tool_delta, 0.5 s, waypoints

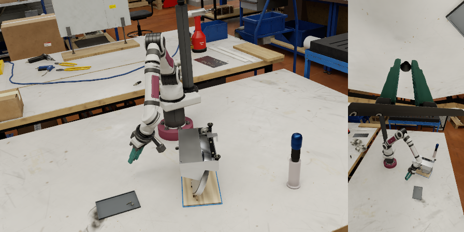R -231 732 1126, -42 85 31, -62 -2 -78, 21. Camera 818, -4 45 89, 99 10 0

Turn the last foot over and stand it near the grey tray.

R525503559502499499479
